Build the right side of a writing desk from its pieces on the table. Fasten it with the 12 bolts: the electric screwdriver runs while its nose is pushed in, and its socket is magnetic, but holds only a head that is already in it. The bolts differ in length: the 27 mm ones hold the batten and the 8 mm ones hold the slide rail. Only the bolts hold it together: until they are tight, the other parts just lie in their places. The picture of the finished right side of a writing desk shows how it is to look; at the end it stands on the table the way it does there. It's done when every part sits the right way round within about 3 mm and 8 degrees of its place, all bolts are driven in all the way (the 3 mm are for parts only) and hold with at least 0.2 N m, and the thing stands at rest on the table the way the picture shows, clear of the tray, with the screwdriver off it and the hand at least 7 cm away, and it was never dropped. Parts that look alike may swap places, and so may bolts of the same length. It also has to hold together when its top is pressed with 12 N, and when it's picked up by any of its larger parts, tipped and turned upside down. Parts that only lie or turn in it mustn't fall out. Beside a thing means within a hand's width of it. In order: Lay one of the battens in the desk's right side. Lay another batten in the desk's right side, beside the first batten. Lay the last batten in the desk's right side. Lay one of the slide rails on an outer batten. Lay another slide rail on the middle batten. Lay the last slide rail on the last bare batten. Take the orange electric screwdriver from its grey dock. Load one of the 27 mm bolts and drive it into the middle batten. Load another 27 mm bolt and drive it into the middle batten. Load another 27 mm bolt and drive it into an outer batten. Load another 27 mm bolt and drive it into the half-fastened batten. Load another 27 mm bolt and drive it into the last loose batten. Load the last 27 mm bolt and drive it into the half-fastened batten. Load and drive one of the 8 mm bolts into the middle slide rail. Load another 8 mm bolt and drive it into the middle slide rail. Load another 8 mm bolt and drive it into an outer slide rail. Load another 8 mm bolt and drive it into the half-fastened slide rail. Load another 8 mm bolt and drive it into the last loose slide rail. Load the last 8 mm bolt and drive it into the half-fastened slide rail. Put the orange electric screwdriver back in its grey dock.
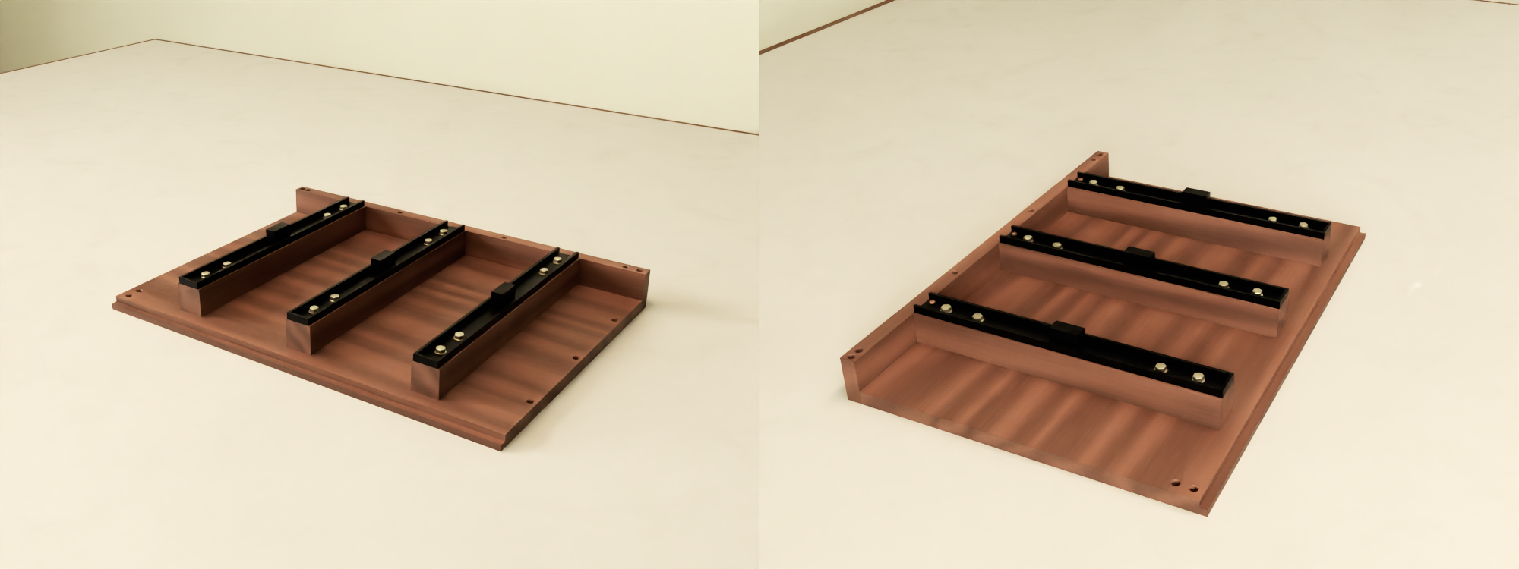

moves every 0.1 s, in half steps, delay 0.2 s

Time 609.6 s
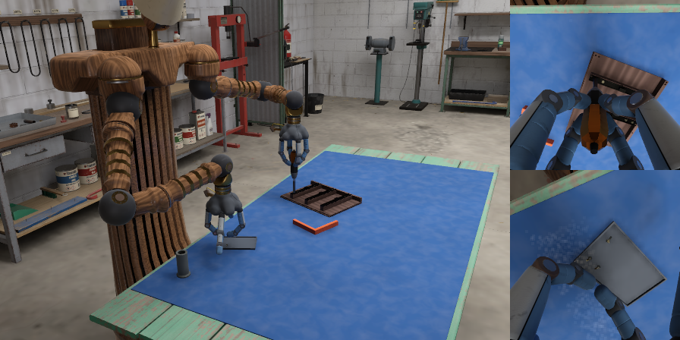C519 R466699646500600500600500490006t500487663i646500657m500513663r354500657e391635574 L539665758499600496475504597024t500520679i521500678m500476679r479499678e507601860

Lt502474484
Lt502474484r531500480
Lt502474484m500540471e502512496
L497502500t502474484
L497504500t502474484
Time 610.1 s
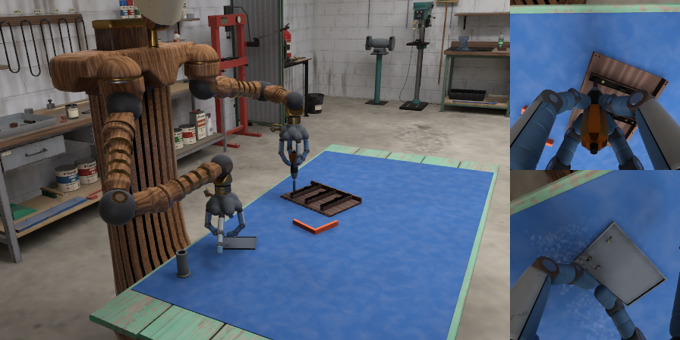C519 R466699646500600500600500490006t500487663i646500657m500513663r354500657e391635574 L539666758499600496475504597024t500520679i521500678m500476679r479499678e507601860

Lt502474484
Lt502474484
Lt502474484
L499504499t502474484
Lt502474484
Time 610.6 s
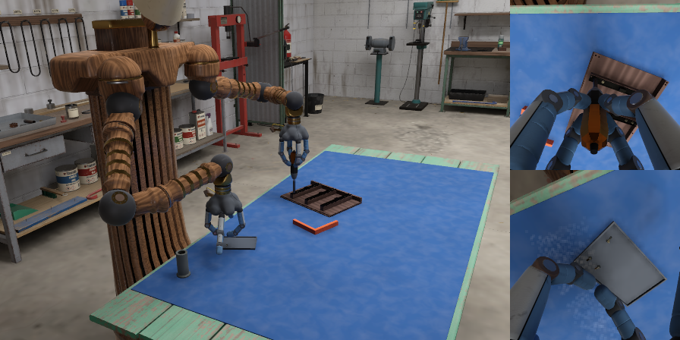C519 R466699646500600500600500490006t500487663i646500657m500513663r354500657e391635574 L539666758499600496475503597024t500520679i521500678m500477679r479499678e507603860

Lt502474484
L497504500t502474484
Lt502474484
Lt502474484
Lt502474484
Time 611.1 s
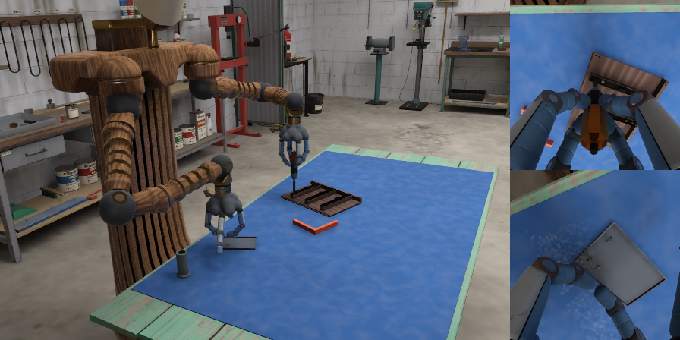C519 R466699646500600500600500490006t500487663i646500657m500513663r354500657e391635574 L539666758499600496475503597024t500520679i521500678m500477679r479500678e507603860

L499504499t502474484
Lt502474484
L497504500t502474484
L497504500t502474484
Lt502474484
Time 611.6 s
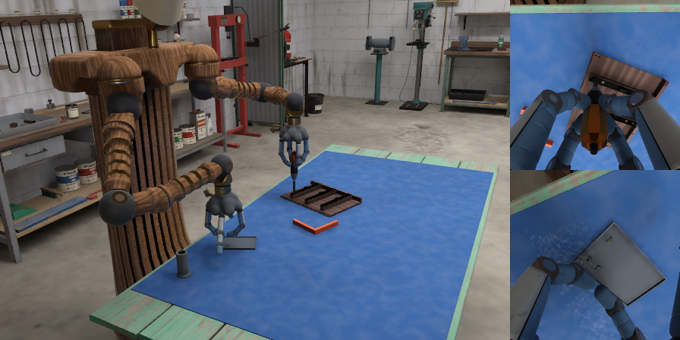C519 R466699646500600500600500490006t500487663i646500657m500513663r354500657e391635574 L539666758499600496475503597024t500520679i521500678m500476679r479500678e507603860

L499506499t502474484
Lt502474484
R499506499498500504500 L497504500t502474484
R499514499501500510500 Lt502474484
R501526499501500516500 Lt502474484
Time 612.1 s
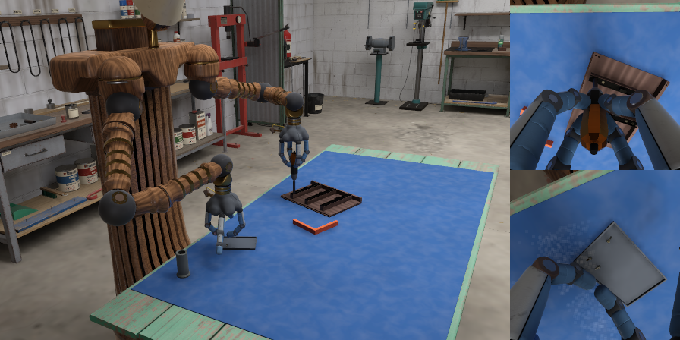C519 R466699646500600500600500490006t500487663i646500657m500513663r354500657e391635574 L539667758499600496475503597024t500520679i521500678m500476679r479500678e507603860

R504538499502500520500 L499506499t502474484i473500484
R503536500502498517500e531504510 Lt502474484
R499524499 Lt502474484
R497516500499500501500 Lt502474484
R496512501 Lt502474484
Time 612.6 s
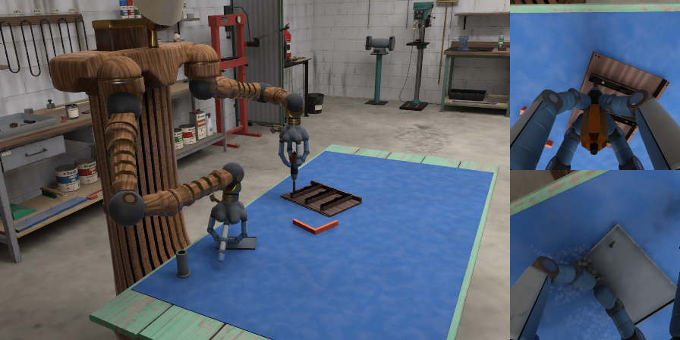C519 R466707646486599501599514491006t500487663i646500657m500513663r354500657e398637576 L539667758499600496475503597024t500520679i521500678m500476679r479500678e507603859

R497508500 Lt502474484
L497506500t502474484
Lt502474484
Rt500503500m500498501 Lt502474484r531497480
Rt500505500m500496501 Lt502474484i477507485m509540471r533493479
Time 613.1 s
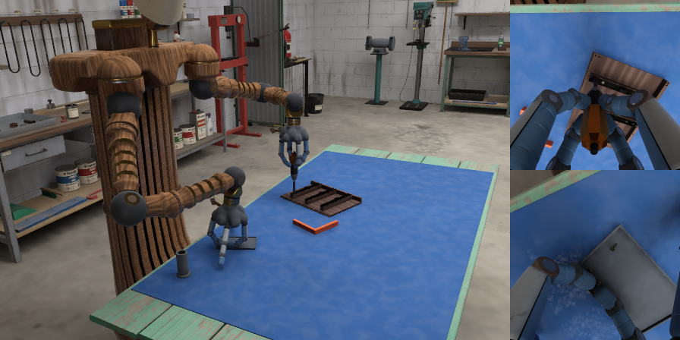C519 R466710646485599501598515491005t500487663i646500657m500512662r354500657e398637577 L539667758499600496475504597024t500520679i521498678m497476679r478501678e507603860

Rm500496501 Lt502474484i477507486r533493479
Rt500504500m500496501 Lt502474484
Rt500502498i498500502m500498498r501500501 Lt502474484i474502484r531498480
Rt500504497i494500505m500495496r505500505 Lt502474484
Rt500505497i493500506m500494496r508500507 Lt502474484
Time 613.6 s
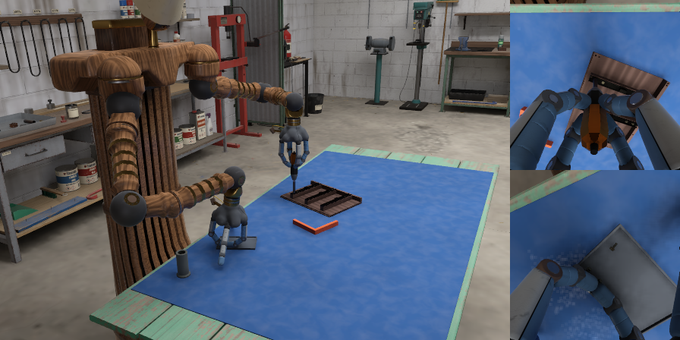C519 R466710646485599501598515491000t500491663i646500657m500508662r354500657e398637577 L539667758499600496474504597024t500521679i521500678m500477679r478499678e507603860

Ri492500506r508500507 Lt502474484
Rt500504497i492500506r508500506 Lt502474484
Ri492500506r508500506 Lt502474484i473500484
Ri492500505r506500504 L497506500t502474484r530499481
Ri492500505r506500504 Lt502474484
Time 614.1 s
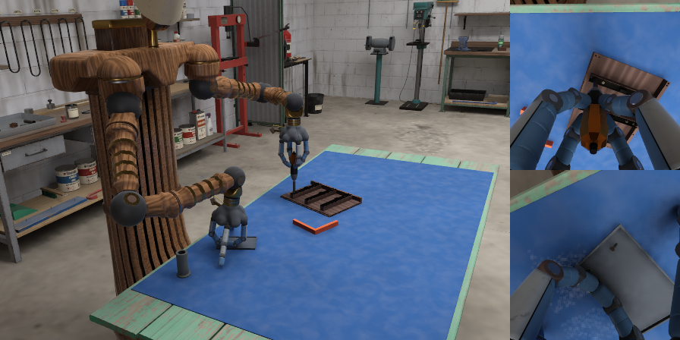C519 R466710646485599501598515491000t500492663i637500665m500508662r363500665e398637577 L539667758499600496475504597024t500521679i522500678m501477679r479499678e507603860

Ri492500505 Lt502474484
Ri492500505r506500504 Lt502474484
Ri492500505 Lt502474484
Ri492500505 Lt502474484m499540471r530500481
R499496499i492500505 Lt502474484
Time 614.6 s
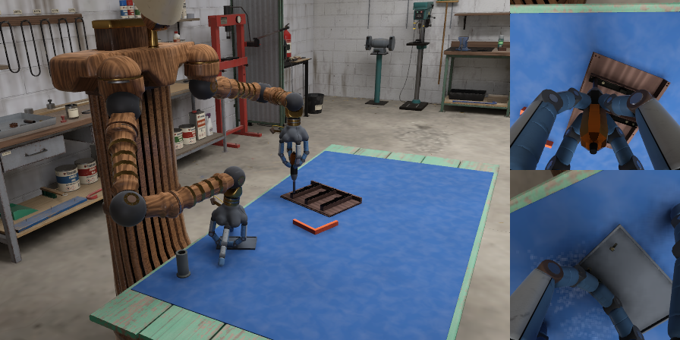C519 R466710646485599501598515491000t500492663i632500669m500508663r368500669e398637577 L539667758499600496475504597024t500521679i522500678m501477679r479499678e507603860

R500486500i492500505 Lt502474484
R500468500499500490500i493500504 Lt502474484
R499448499498500480500i495500502r502500501 Lt502474484
R496446498498500480500 Lt502474484
R496458498499500484500i496500502r501500501 Lt502474484
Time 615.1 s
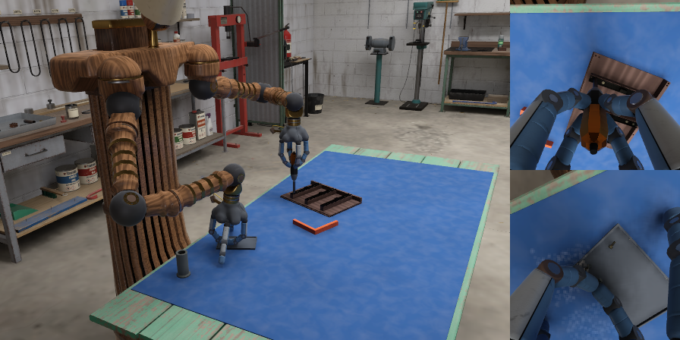C519 R466706646488599501599512491000t500492663i624500673m500508663r373500672e397636576 L539667758499600496475504597024t500521679i522500678m500477679r479499678e507603860

R499476499499500490500r502500501 Lt502474484
Rr501500500 Lt502474484
Rr498500498 Lt502474484
Rr501500500 Lt502474484
Rr504500502 Lt502474484
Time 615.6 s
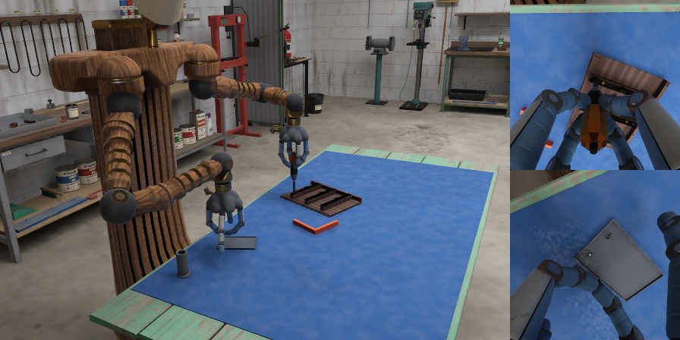C519 R466697645501600499600499491000t500492663i619500676m500508663r376500674e392634573 L539667758499600496475504597024t500521679i522500678m500477679r479499678e507603860

Lt502474484
Rr504500502 Lt502474484
Rr503500501 Lt502474484i473500484
Rr503500501 Lt502474484
Lt502474484
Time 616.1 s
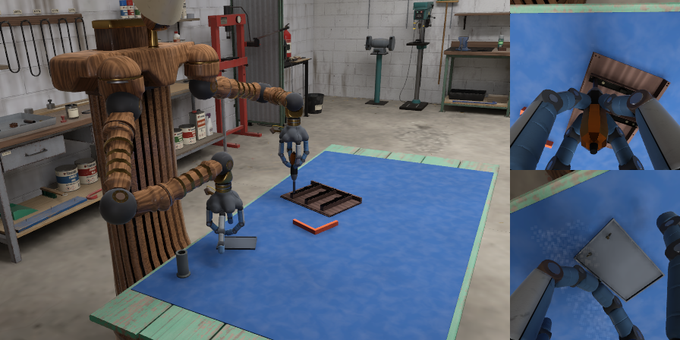C519 R466697645500600499600500491000t500492663i618500676m500508663r378500674e392634573 L539667758499600496475504597024t500521679i522500678m500477679r479499678e507603860

Lt502474484
Lt502474484
Lt502474484
Lt502474484
Lt502474484r530500481
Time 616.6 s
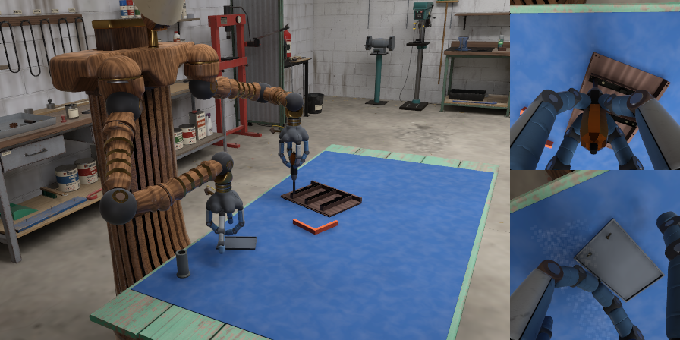C519 R466697645500600500600500490000t500492663i618500676m500508663r382500676e392634573 L539667758499600496475504597024t500521679i522500678m500477679r479499678e507603860

Lt502474484
Lt502474484
Lt502474484
Lt502474483
Lt502474483
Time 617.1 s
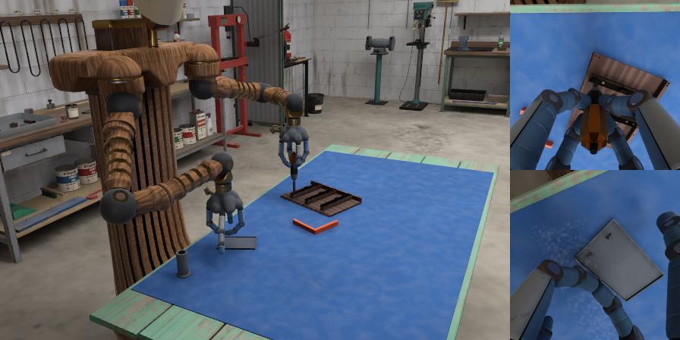C519 R466697645500600499600500491000t500492663i618500676m500508663r382500676e392634573 L539667758499600496475504597024t500521679i522500678m500477679r479499678e507603860

L497500500t502474483
L497492500t502474484
L499490501t502473484m499540472
L500494500t502473484
L499498499t502473483
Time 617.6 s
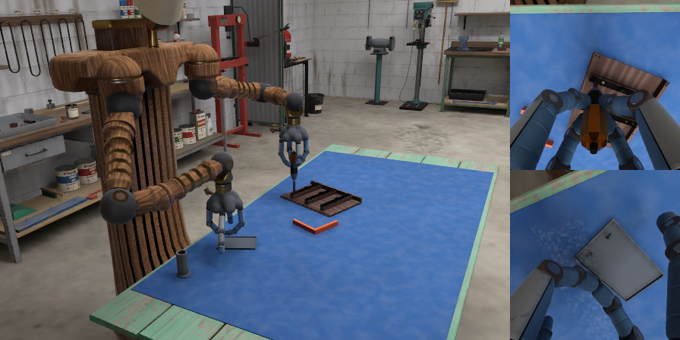C519 R467697645500600499600500491000t500492663i618500676m500508663r382500676e392634573 L539666758499600496475504597024t500521679i522500678m500477679r479500678e507603860

L499502499t502473483
L499506499t502473483
L497510497t502473483
L497510497t502473483
L497506500t502473483
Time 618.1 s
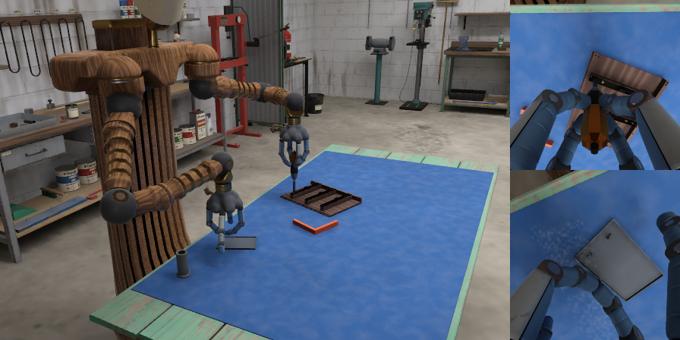C519 R466697645500600499600500491000t500492663i618500676m500508663r382500676e392634573 L539666758499600496475503597024t500521679i521500678m500477679r479500678e507603860

Lt502474483i476506485m507540471r532494480
Lt501474484i477509486m511540472r533491480
Lt501474484
Lt502473484r531496481
Lt502473484i473502484r530498481
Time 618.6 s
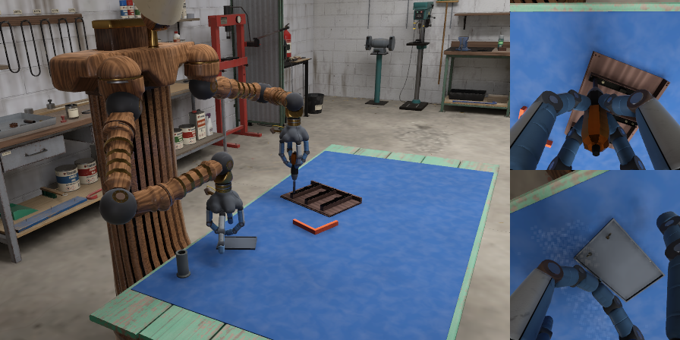C519 R466697645500600499600500491000t500492663i618500676m500508663r382500676e392634573 L539667758499600496474504597024t500521679i520499678m498477679r478501678e507604859

Lt502473484
Lt502473484
Lt502473484m499540472
Lt502473484i472501484
Lt502473484
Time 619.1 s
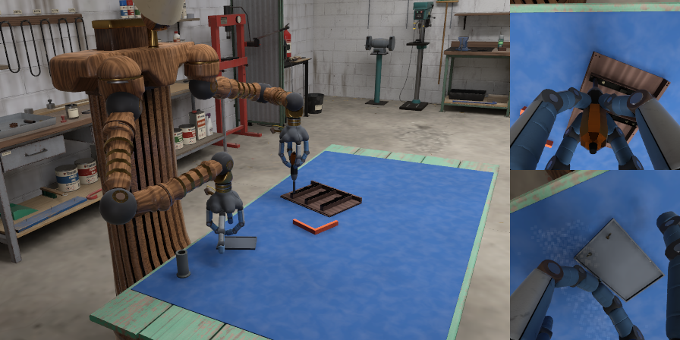C519 R466697645500600499600500491000t500492663i618500676m500508663r382500676e392634573 L539667758499600496475504597024t500521679i522501678m501477679r479499678e507604859

Lt502473484
Lt502473483r529499481
L500504503t502473483
L502500511493500504500t502473484i472500484
L506494519488500505500t502473484
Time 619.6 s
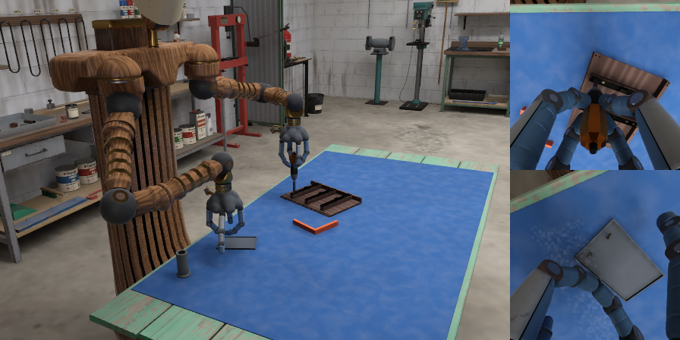C519 R466697645500600499600500491000t500492663i618500676m500508663r382500676e392634573 L539667758499600496475504597024t500521679i522501678m501477679r479499678e507604859

L504494513491500502500t502473483r529500481
L497496500497500500500t502473483
L492494488507500496500t502473483
L489492483513500493500t502473483
L492486488509500495500t502473483
